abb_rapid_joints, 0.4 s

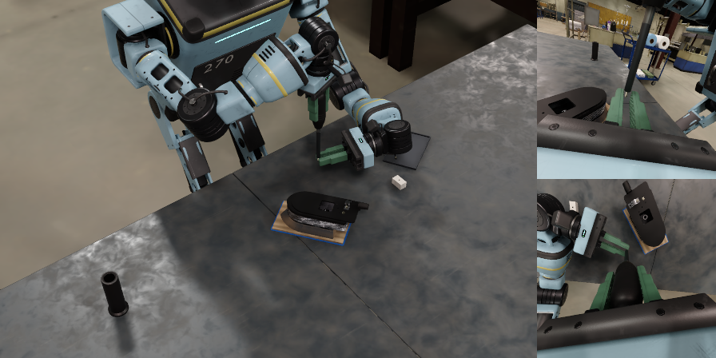R joints 114 7 -64 90 86 -115 62, 471 8 1049, 1 0 -100, 34 -94 0, 35. L joints 56 7 -16 80 101 -96 105, 473 18 892, -34 -94 -8, -94 34 0, 12. Torso joints 401. Base. Camera 1572 -868 2164, -61 40 -69, 58 81 -4
T_ROB_R: MoveAbsJ [113.9,6.6,-64.2,89.9,85.7,-115.1,61.7], vmax, fine, tool0;
T_ROB_R: g_MoveTo 35.0;
T_ROB_L: MoveAbsJ [55.5,6.9,-16.1,79.9,100.7,-96.1,105.4], vmax, fine, tool0;
T_ROB_L: g_MoveTo 11.5;
Set_torso [401.3];
Set_base [0.0,0.0,0.0];

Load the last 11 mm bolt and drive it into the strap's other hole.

T_ROB_R: MoveAbsJ [118.4,7.0,-68.3,85.2,88.7,-111.6,58.3], vmax, fine, tool0;
T_ROB_R: g_MoveTo 0.0;
T_ROB_L: MoveAbsJ [57.5,9.1,-15.5,78.3,100.9,-98.6,101.7], vmax, fine, tool0;
Set_base [-0.1,-0.2,0.0];
